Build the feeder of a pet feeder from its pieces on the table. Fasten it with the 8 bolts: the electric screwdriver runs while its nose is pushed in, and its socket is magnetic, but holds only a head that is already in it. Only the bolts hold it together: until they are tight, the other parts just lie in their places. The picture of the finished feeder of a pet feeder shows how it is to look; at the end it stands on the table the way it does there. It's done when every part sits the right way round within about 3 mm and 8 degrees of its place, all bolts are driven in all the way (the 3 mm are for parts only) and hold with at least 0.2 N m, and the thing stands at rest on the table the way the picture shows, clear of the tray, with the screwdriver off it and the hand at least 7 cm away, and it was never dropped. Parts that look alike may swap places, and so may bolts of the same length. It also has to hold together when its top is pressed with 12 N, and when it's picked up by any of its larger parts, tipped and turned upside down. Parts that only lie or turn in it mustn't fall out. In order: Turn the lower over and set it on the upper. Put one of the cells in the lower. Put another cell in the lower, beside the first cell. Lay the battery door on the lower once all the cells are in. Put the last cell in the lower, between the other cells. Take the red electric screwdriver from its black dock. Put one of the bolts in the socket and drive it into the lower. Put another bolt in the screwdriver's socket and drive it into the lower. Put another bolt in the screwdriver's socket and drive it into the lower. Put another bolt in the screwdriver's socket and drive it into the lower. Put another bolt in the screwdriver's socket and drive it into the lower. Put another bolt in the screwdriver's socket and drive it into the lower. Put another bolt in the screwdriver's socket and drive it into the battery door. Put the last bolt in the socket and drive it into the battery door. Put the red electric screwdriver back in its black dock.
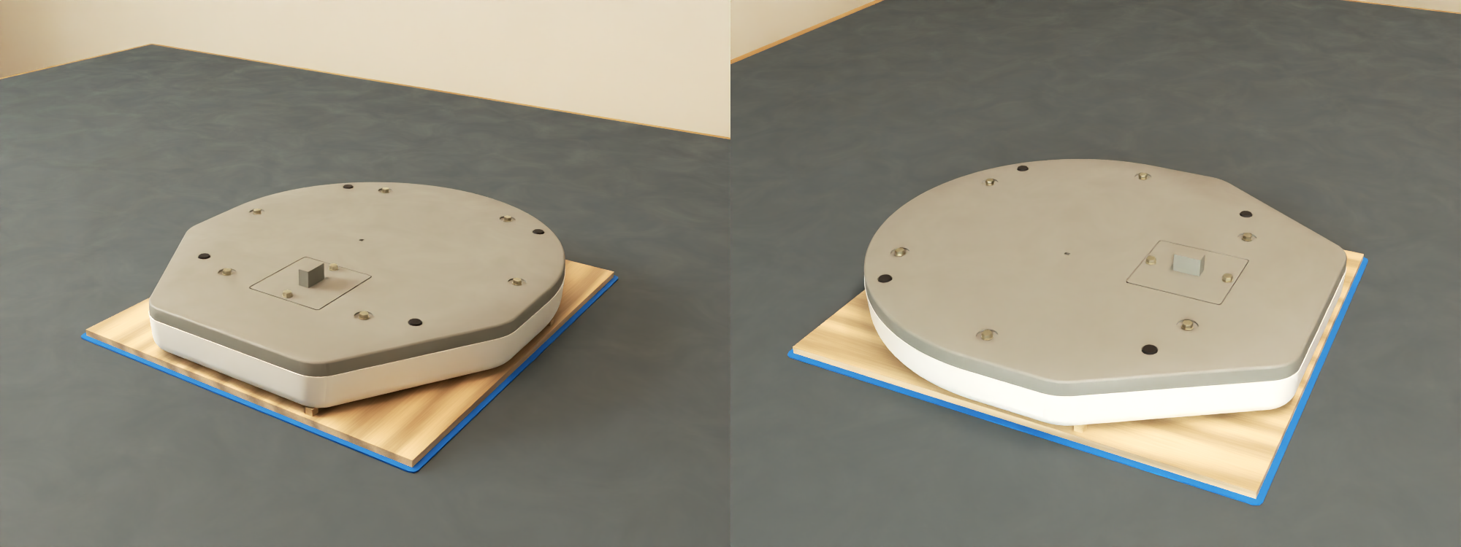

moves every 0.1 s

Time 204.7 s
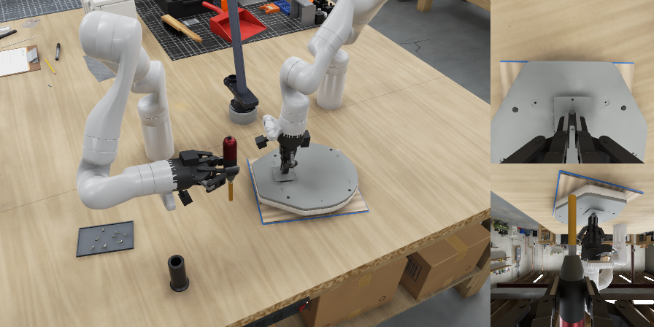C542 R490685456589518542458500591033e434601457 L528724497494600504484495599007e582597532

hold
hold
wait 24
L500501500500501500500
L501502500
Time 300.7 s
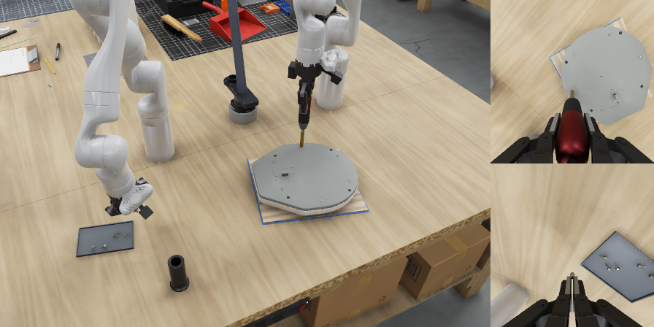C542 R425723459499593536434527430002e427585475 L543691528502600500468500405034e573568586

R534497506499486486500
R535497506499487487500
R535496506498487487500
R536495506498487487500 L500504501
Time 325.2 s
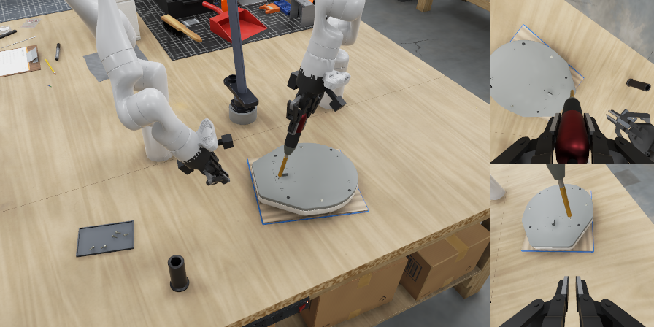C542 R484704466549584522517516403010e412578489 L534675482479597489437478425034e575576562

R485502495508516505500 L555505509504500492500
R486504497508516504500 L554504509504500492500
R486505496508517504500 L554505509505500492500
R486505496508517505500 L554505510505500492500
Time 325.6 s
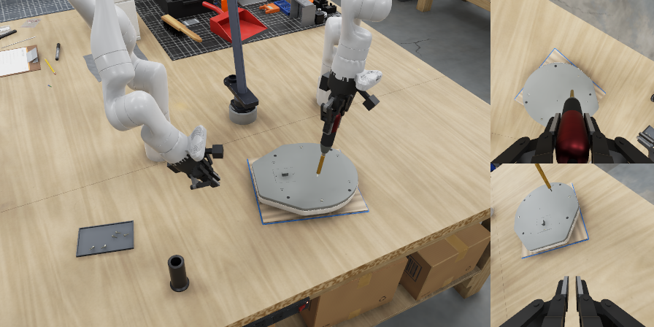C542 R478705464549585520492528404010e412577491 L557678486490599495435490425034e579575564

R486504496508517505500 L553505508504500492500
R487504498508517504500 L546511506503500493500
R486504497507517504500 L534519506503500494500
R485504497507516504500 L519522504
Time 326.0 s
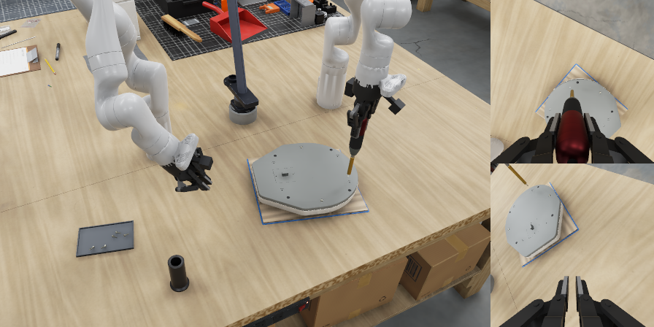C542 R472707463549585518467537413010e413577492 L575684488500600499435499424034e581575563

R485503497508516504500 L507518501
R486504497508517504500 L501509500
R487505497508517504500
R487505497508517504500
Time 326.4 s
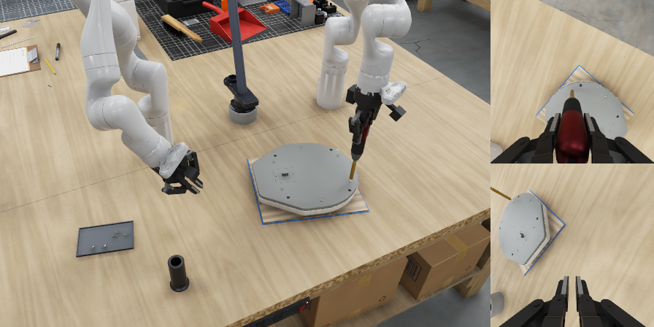C542 R466709462548586516445544429010e413576493 L576688489500600499435499424034e582576561

R486504497507517503500
R486504497507517503500
R485504497507517503500
R486504497508517503500
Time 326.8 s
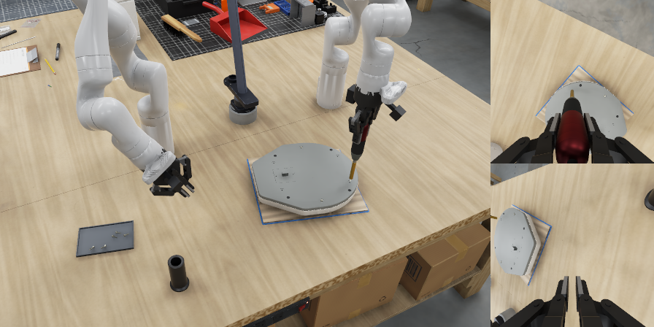C542 R460711460549586513428548450010e413576493 L575687488500600499435499424034e582576561

R486504497508517503500
R486505497508517503500
R486505498507517503500
R486504498507517503500
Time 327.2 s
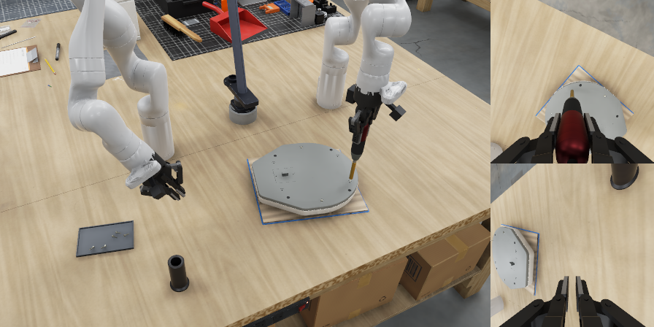C542 R454713459548587511416549476010e413576493 L575687488500600499435499424034e582576561

R486503497507517503500 L500500500500500499500
R486503496508517503500
R486504496508517503500
R486504497507517502500
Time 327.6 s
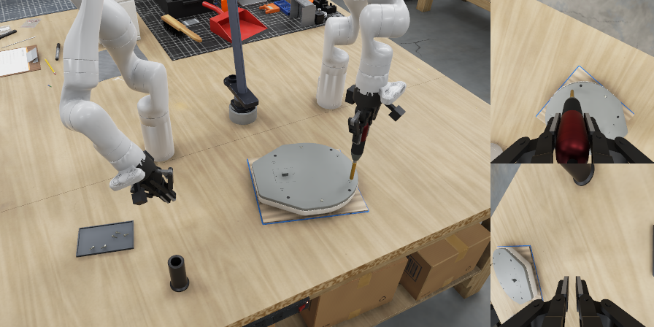C542 R448714458547588509412547503010e413577492 L575688488501600499435500424034e581576561

R487504498507517502500
R486505497507518502500
R487505496507518502500
R487504496507517502500
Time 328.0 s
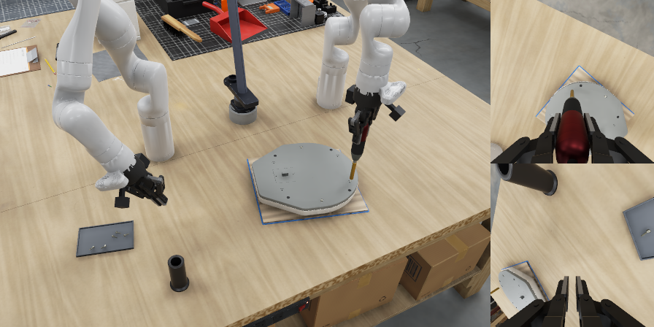C542 R442716457547588506415543531010e412577491 L575688488501600499435500424034e581576561

R487504496507517502500
R485504496507517502500
R485504497508517502500
R486504497508518501500
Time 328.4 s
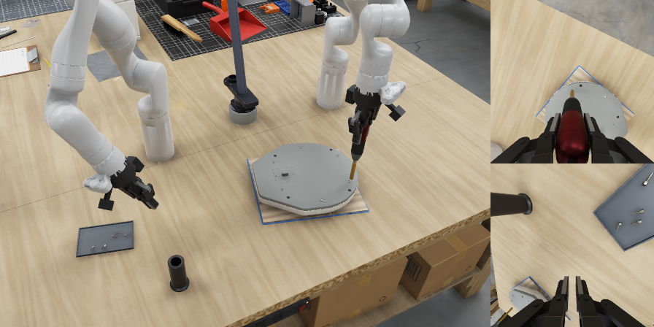C542 R436718455546589504425536556010e412578490 L575688488501600499435500424034e581576561

R487504497507518501500
R486504497507517502500
R486504496507517502500
R486504496507518501500
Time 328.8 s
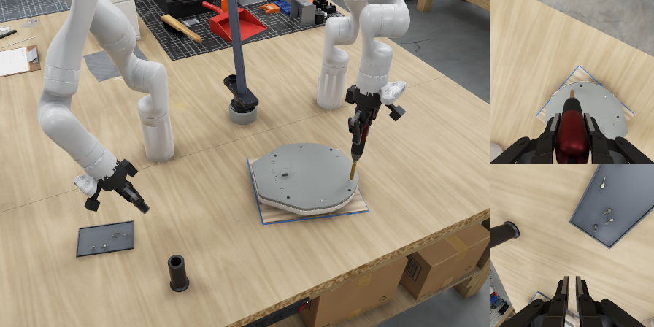C542 R431719454545589501442528576010e412579488 L575688488501600499435500424034e581576561

R487504497507518501500
R486504497507517501500
R487504497507517501500
R486504497507518500500
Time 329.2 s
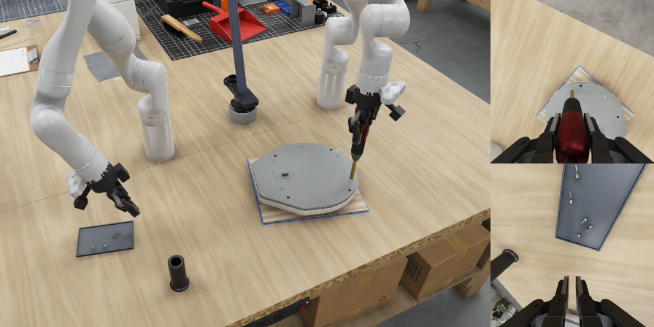C542 R425721453544590499464519591010e411580485 L575688488501600499435500424034e581576561

R486504497506518500500
R485505497506517501500
R487506497507517500500
R487508497507518500500
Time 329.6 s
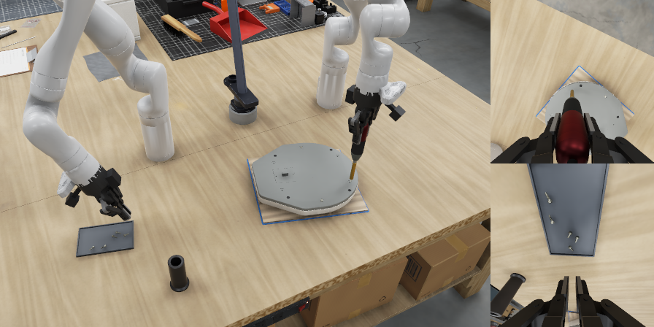C542 R419723451544590496489509599010e410582483 L575688488501600499435500424034e581576561

R486511496507518500500
R487516496506516500500
R489522497505513500500
R493521498503508500500
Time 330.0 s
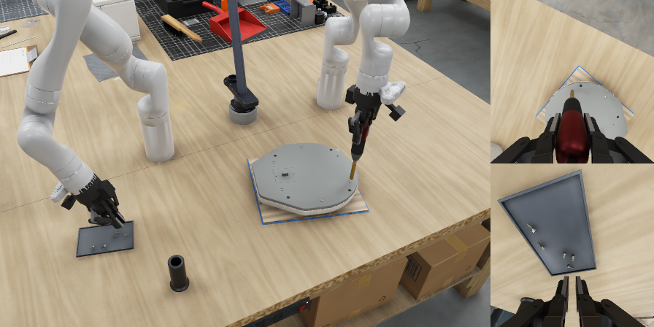C542 R414731450543590495510501599010e407587477 L575688488501600499435500424034e581576561

R497518500
R499510500500501501500
R500504500
hold
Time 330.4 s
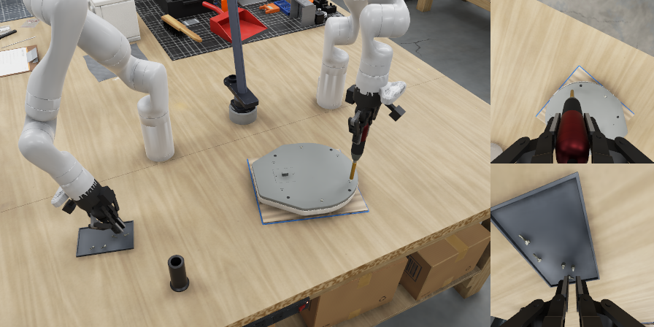C542 R414734450542590494512500599010e405590473 L575688488501600499435500424034e581576561

hold
hold
hold
hold
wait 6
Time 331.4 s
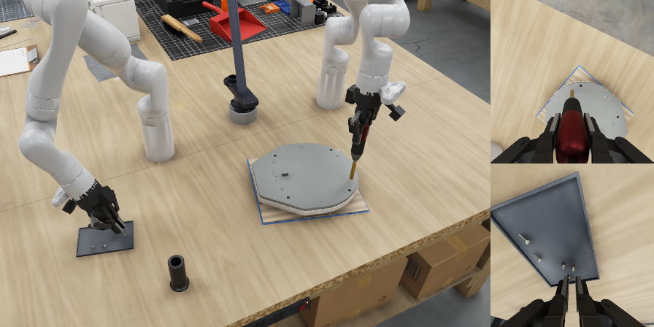C542 R414734450542591494512501599010e405590473 L575688488501600499435500424034e581576561

hold
hold
hold
hold
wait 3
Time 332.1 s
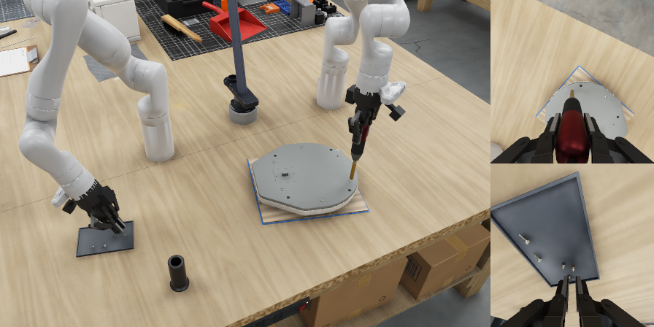C542 R414734450542591494512501599010e405590473 L575688488501600499435500424034e581576561

hold
hold
hold
hold
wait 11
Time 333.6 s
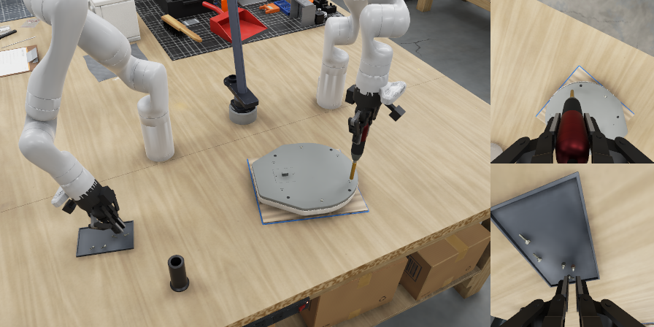C542 R414734450542591494512501599010e405590473 L575688488501600499435500424034e581576561

R500503501 L499500500
R499507501500499500500 L498501500
R499509501 L498502501
R499507500500499500490 L499502501
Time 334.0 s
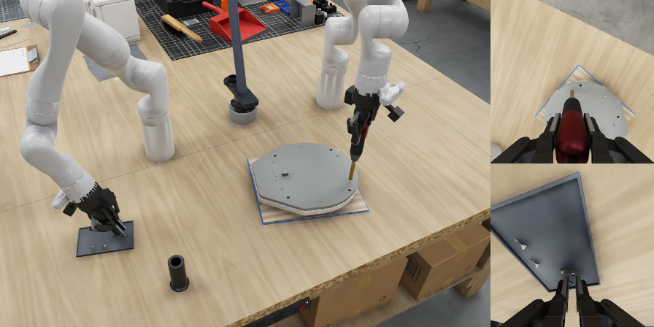C542 R413737450542591495511501599010e404591472 L575689489501600499435500424034e581576561

L500502500
R499502500 L500501500
hold
R500501500
hold
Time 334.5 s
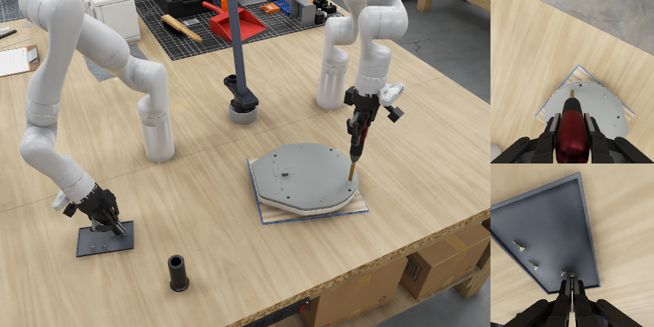C542 R413738450542591495511500599002e403592471 L575689489501600499435500424034e581576561

hold
hold
hold
hold
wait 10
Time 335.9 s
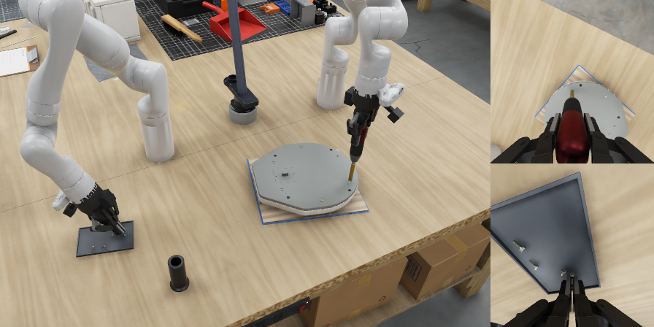C542 R413738450542591495511500599002e403592471 L575689489501600499435500424034e581576560

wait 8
R500500500
R500495500 L500500500
R501488500 L500502500
R505478501499496500500 L500503500
R509474503497490500500 L500503500
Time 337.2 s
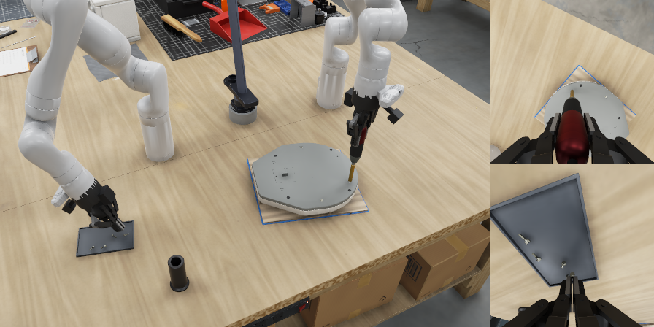C542 R414733451542590495509501600002e406589474 L575690489501600499435500424034e581577560

R512478503495486500500 L500503500
R515486504494483499500 L499504500
R517492504494482499500 L499505500
R516495503493482499500 L500505500
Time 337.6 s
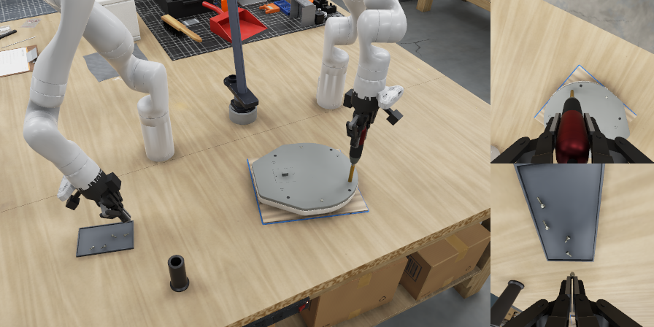C542 R420726452543590498486510599002e409584480 L575691489501600499435500424034e581577560

R515497503493482499500 L500505500
R515498503493482499500
R515498504493482500500
R515498504493482500500
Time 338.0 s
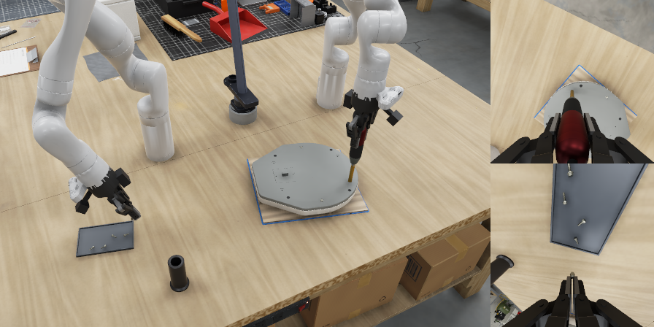C542 R426725453544590500460520590002e410582482 L575691489501600499435500424034e581577559

R515497504493483499500 L499504501
R515498504493483499500
R515498504493482499500
R516498504493482498500
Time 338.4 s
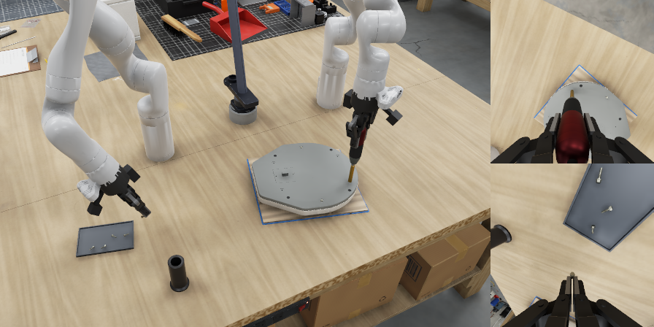C542 R433724455545589502439529574002e411581484 L575691489501600499435500424034e581577560

R516498504493482498500 L500505500
R516498504492483498500
R516497504492483498500
R515497505493483498500
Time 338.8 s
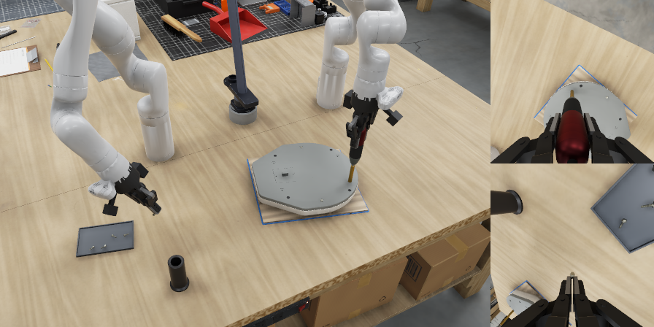C542 R439723456546588504423538552002e411581485 L575691489501600499435500424034e581577559

R515497505493482498500
R515497505493482498500
R515497504492482498500
R515497503492483498500
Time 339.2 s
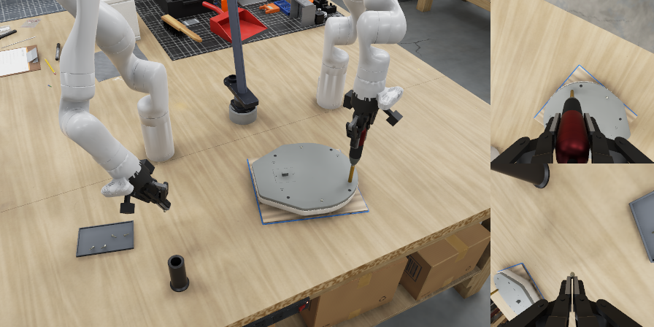C542 R446722458547588507414544526002e411580486 L575692489501600499435500424034e581577559

R514497504492483498500 L500505500
R514497505493483498500
R515498505493483498500
R516498504493482497500
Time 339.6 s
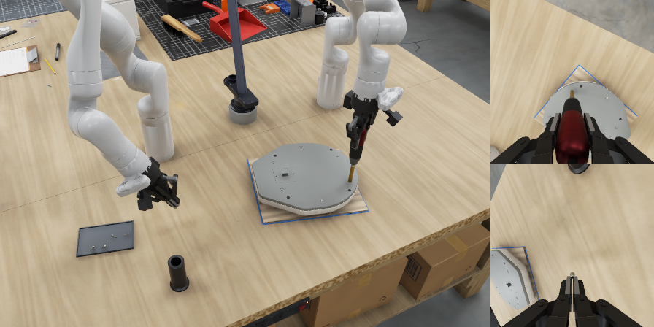C542 R452721460547588509412548499002e411580487 L575692489501600499435500424034e581577559

R516498504492482497500
R515498504492483497500 L500504501
R515497504492483497500
R516497504492483497500
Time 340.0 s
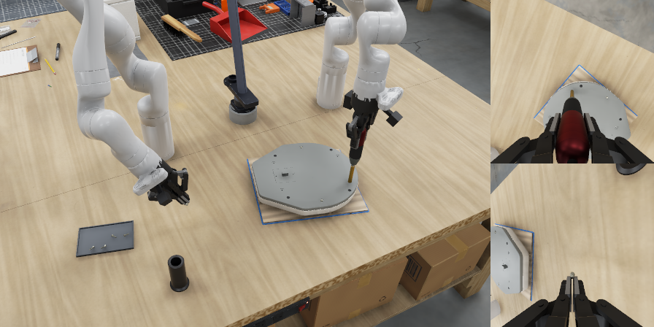C542 R459720462548587512418549471002e411580486 L575692489501600499435500424034e581577559

R516497505493483497500
R516498505493483497500
R515498504492483496500 L499505501
R515498503492483496500
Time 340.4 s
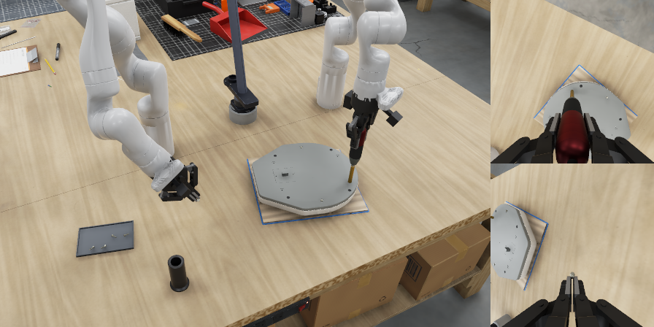C542 R465719464549586514431548446002e411580486 L575692489501600499435500424034e581577559

R515498503492483496500
R516498503492483497500
R516498504492483497500
R516498504492483496500 L500505501
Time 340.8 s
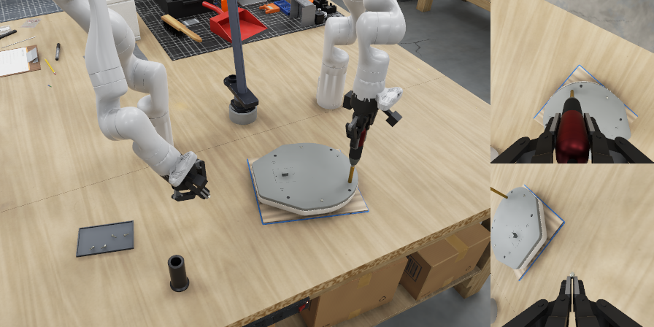C542 R472718465549586516450543425002e411581484 L575692489501600499435500424034e581577559

R516498504492483496500
R515497503492483496500
R515497504492483496500
R515497504492483495500
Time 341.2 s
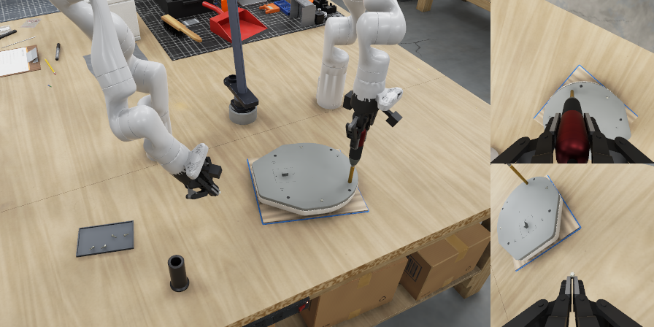C542 R478717467549585519473535410002e411582482 L575692489501600499435500424034e581577559

R516497504492483495500
R516498503492483496500
R516498504492483496500
R515498504492483495500 L499505501
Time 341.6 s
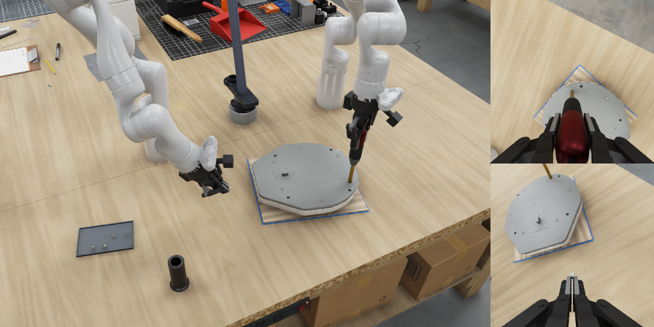C542 R485716468549584521499525403002e411584480 L575692489501600499435500424034e581577559

R515498504492484495500
R516498504492484495500
R516497504492483495500
R515497504492483495500
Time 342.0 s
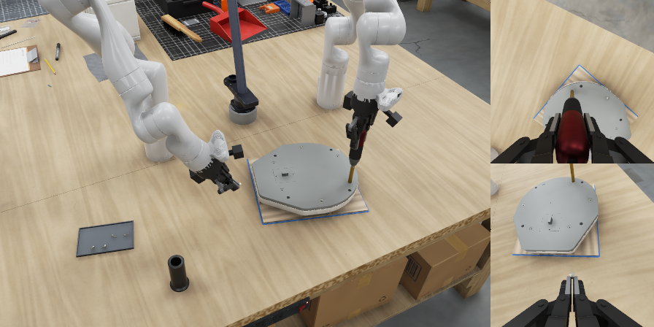C542 R492715470550583523524512404002e411586476 L575692489501600499435500424034e581577559

R514498504492484495500
R513498503493486495500 L500504501
R510499502495490497500 L500502501
R507499501497494498500 L500498501
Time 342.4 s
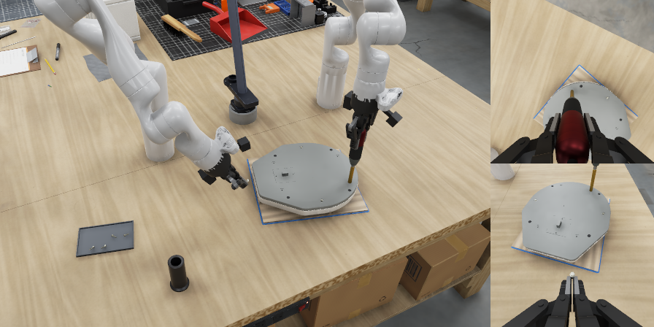C542 R497714471550583525543501410002e411588474 L575692489501600499435500424034e581577559

R503500501498497499500 L499494501
L499490502
L499481501
L500476499
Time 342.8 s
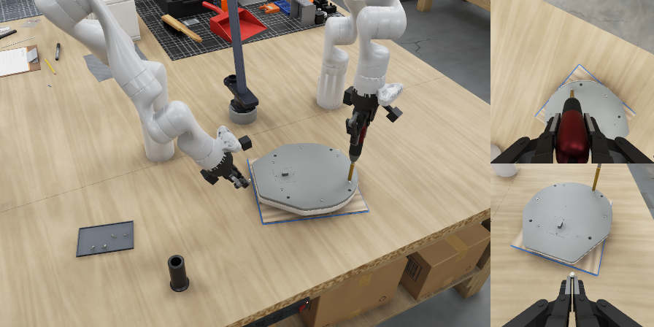C542 R498714471550583525546499411002e411588473 L574688489501600499435500424034e581576562

L501480499
L501486499
L501493500
hold
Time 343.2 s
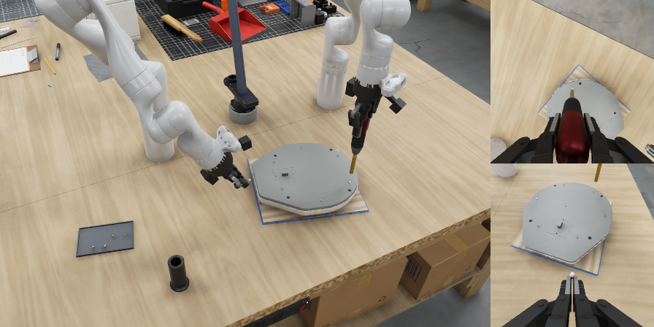C542 R498714471550583525546499411002e411588473 L575682489501600499435500424034e581575563

hold
hold
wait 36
L498499500500500501500
L493498499
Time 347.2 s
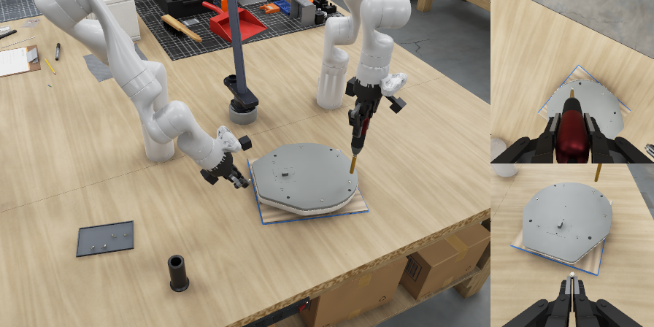C542 R498714471550583525546499411002e411588473 L574682489500600499435500424034e581575563

L486496497499499502500
L474493496498498504500
L465490494497497505500
L455487492497497507500
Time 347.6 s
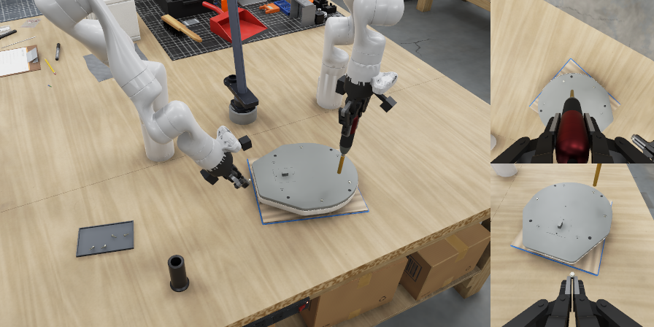C542 R498714471550583525546499411002e411588473 L565680487495600497437494423034e579575564

L452487490497497508500
L450487489497497508500
L450487489497496508500
L449486490497496509500
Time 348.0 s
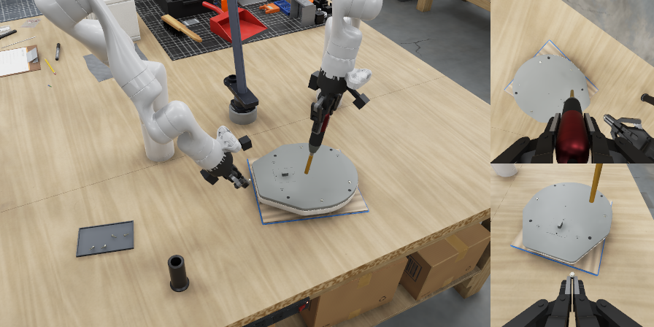C542 R498714471550583525546499411002e411588473 L544675483485598492442484420034e576575563

L450487491497497509500
L450487492497497508500
L452490493498497508500
L459497492498497507500
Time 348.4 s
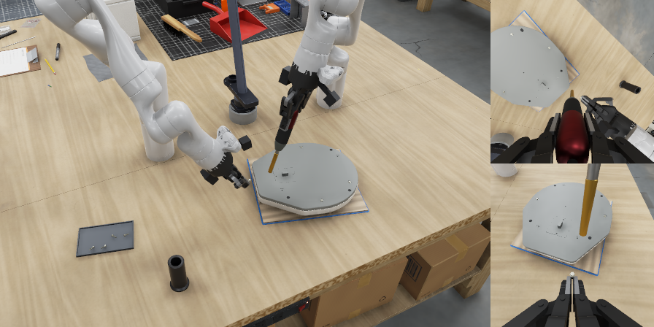C542 R498714471550583525546499411002e411588473 L523670480474596488448475418034e572576562

L471506493498498505500
L483511496499499503500
L493510498
hold
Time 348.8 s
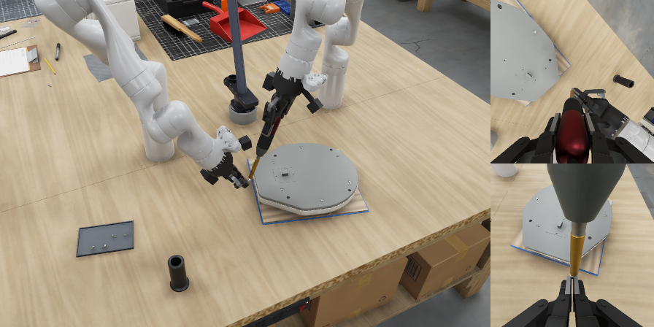C542 R498714471550583525546499411002e411588473 L514674478470594486451472417034e569578559

R500499500
hold
L501499500
hold
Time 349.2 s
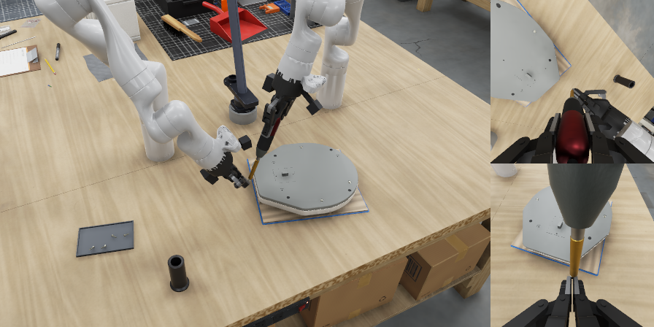C542 R498714471550583525546499411002e411588474 L514674478469594486451472417034e569578559

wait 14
L500500500
L499501501
L499502501
L499502501
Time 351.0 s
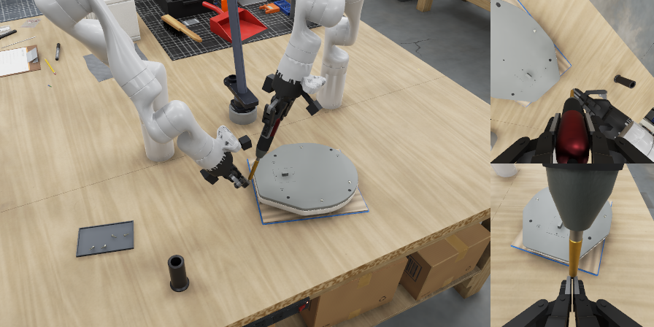C542 R498714471550583525546499411002e411588473 L514675478469594486451472417034e569578559

L500501501
L500501502
hold
L499499501
